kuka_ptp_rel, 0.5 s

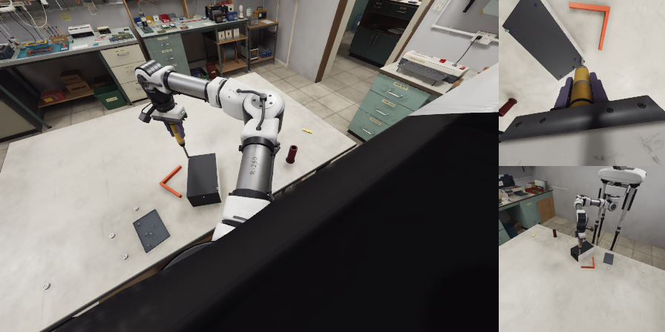R joints 49 100 -91 83 -80 91 -101, 816 -73 250, 0 0 -100, 71 70 0, 30. Torso joints 681. Base. Head -32 52. Camera 233 -40 705, 51 -33 -79, -53 -85 0

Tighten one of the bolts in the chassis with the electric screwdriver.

PTP_REL {A1 -0.21, A2 -0.73, A3 -0.69, A4 -0.07, A5 -0.62, A6 -0.71, A7 0.02}
GRIP(0.3)
